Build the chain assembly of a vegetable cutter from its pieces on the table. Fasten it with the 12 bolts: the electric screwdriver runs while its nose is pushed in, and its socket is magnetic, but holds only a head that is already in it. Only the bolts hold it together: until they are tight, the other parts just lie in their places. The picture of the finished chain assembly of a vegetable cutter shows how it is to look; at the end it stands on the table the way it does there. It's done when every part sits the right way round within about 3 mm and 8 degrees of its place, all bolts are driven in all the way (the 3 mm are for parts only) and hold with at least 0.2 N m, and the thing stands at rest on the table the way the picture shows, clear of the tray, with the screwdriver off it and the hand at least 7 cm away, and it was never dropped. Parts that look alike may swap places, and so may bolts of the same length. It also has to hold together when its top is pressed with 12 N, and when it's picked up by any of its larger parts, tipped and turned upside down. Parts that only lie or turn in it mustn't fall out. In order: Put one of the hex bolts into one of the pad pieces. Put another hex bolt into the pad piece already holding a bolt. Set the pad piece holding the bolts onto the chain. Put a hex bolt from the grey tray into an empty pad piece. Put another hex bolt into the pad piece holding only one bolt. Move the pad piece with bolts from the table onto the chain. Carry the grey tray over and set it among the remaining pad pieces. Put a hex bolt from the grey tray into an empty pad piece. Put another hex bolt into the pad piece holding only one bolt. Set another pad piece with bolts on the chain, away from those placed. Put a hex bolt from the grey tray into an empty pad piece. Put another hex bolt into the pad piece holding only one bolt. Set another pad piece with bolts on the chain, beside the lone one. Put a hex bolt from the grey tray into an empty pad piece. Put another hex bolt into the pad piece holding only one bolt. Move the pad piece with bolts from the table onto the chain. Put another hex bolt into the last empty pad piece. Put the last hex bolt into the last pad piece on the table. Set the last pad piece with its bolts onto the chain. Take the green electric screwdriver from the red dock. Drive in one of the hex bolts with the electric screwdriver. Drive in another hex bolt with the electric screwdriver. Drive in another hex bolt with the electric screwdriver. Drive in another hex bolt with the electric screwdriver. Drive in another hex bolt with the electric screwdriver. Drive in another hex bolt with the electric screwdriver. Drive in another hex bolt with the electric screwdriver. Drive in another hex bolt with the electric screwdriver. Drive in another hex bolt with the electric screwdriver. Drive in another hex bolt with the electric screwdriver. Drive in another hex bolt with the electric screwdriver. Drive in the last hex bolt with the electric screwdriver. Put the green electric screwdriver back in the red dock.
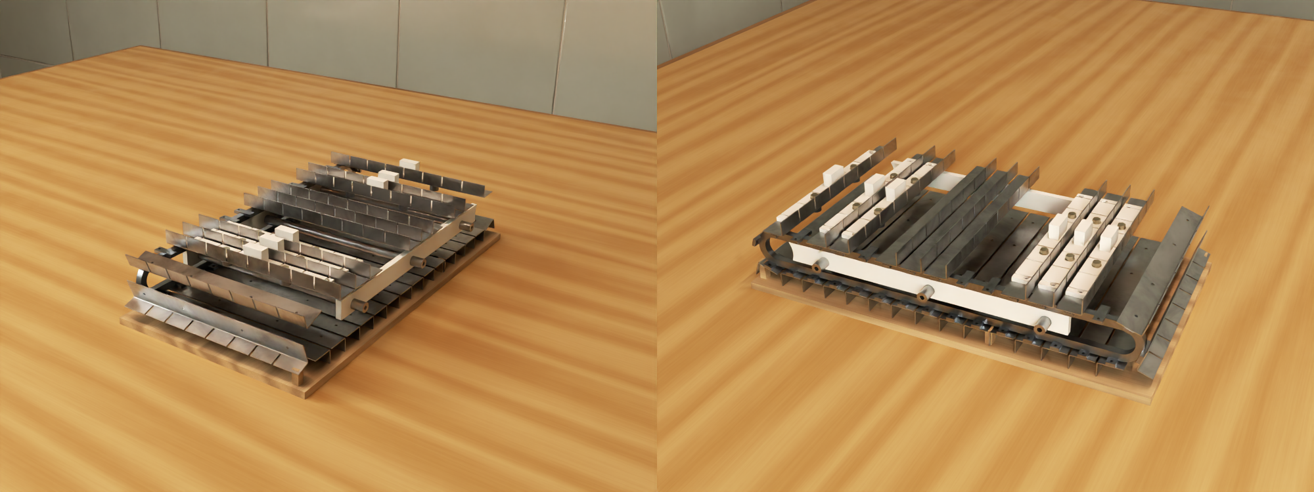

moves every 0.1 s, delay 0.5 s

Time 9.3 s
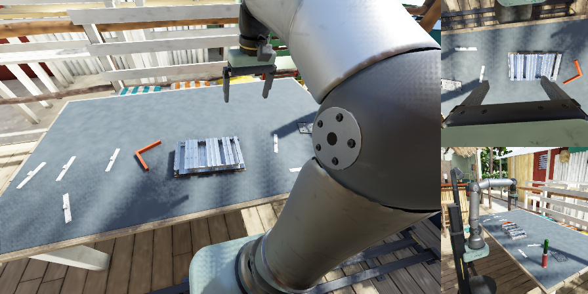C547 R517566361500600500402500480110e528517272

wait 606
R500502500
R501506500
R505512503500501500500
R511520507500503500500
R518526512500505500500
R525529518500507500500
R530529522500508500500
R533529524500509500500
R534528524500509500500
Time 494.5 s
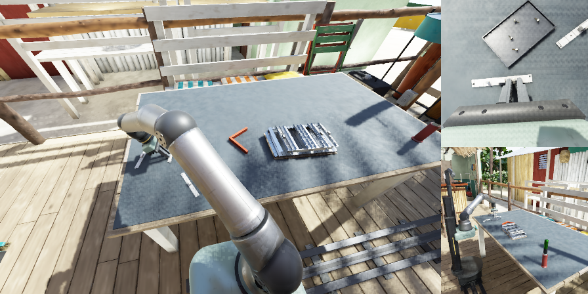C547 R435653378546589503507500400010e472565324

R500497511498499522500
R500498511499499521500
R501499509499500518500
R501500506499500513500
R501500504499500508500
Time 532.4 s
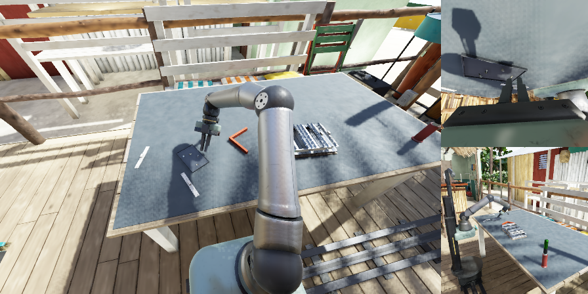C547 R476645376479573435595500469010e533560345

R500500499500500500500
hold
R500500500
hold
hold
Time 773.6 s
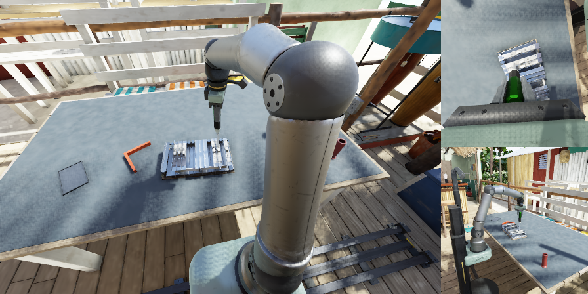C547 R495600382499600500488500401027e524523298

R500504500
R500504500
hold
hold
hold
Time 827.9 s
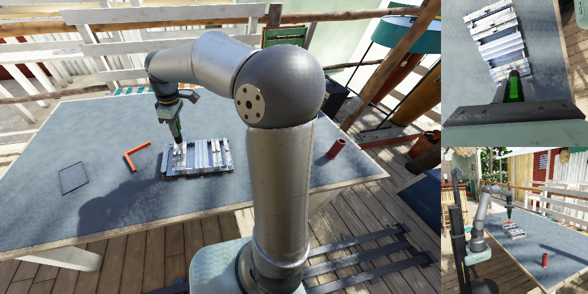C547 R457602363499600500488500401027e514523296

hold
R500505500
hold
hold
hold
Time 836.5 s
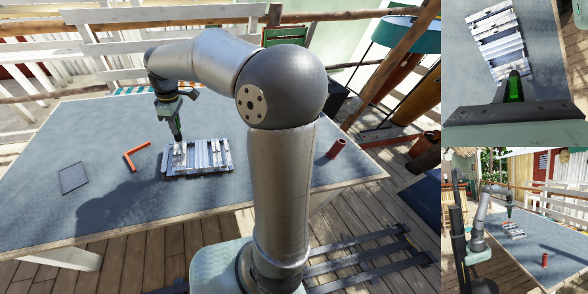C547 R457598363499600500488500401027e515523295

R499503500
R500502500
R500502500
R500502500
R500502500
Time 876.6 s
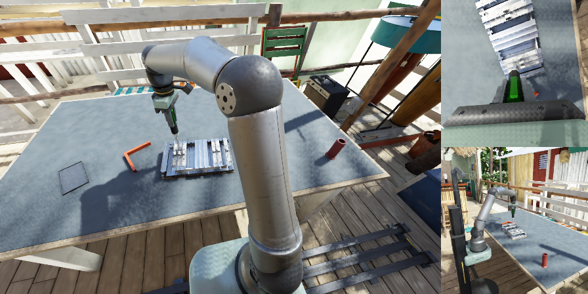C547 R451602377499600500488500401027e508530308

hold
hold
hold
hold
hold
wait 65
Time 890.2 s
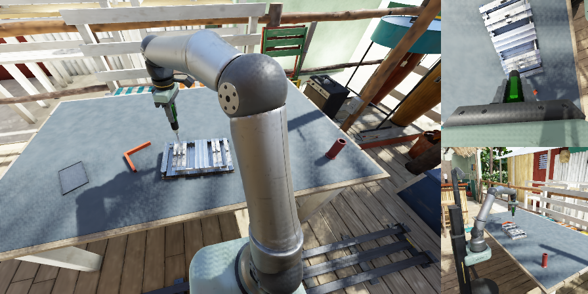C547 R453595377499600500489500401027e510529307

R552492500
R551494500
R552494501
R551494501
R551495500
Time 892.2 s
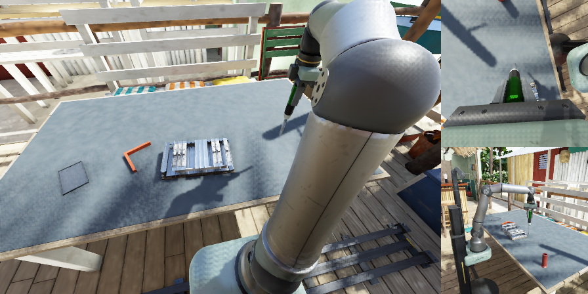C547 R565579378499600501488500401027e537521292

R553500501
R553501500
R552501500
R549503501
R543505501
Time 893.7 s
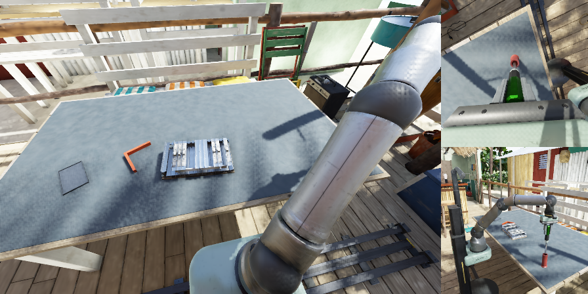C547 R634588379500600501489501401027e571542315

R500519499
R500512500
R500508500
R499507500
R499506500
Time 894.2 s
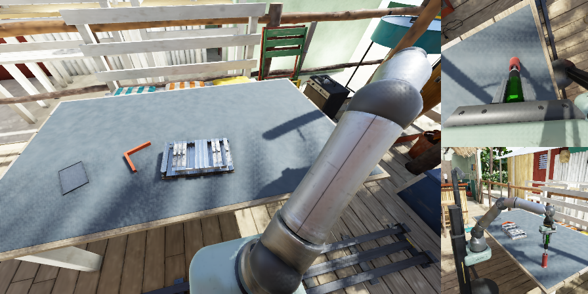C547 R634606379500600501488501401027e570542314

hold
R500500499
hold
hold
hold
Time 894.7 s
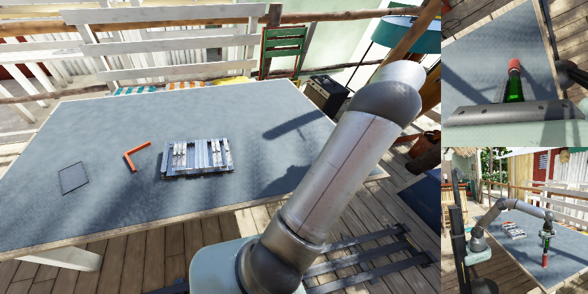C547 R634613379500600501488501401027e571542315

hold
hold
hold
R500501499499500500525
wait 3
R500499501
R500495501
R500488500
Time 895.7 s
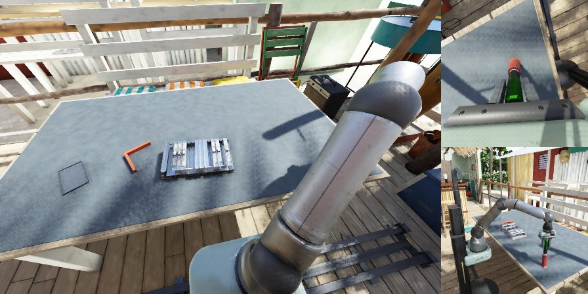C547 R634614378500600501488501401052e571542315

R499477500
R499469500
R500465500
R501466499500500500508
R500475500
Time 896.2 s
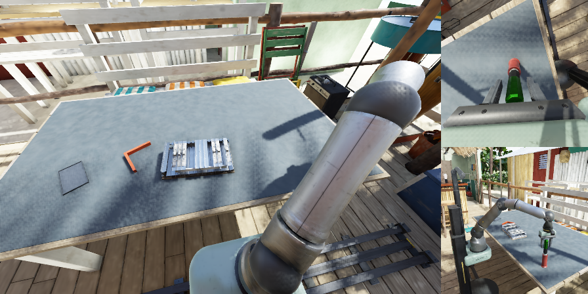C547 R634613379500600501488501401052e571542315

R500485501
R500494501
R500498500
hold
hold
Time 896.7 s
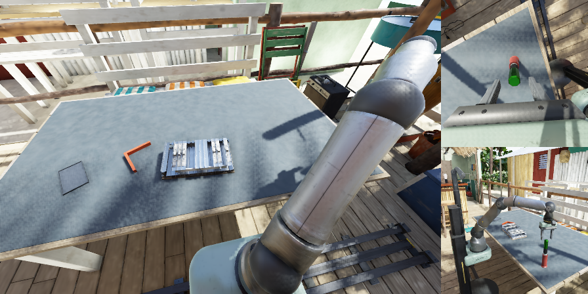C547 R634596378500600501489501401060e570541314

hold
hold
hold
hold
hold
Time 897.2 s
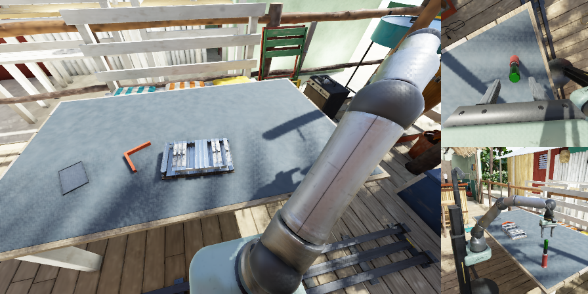C547 R634593379500600501489501401060e571541314

hold
hold
hold
hold
hold
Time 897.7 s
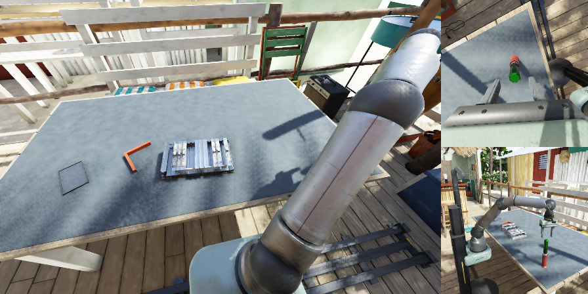C547 R634593379500600501489501401060e571541314

done
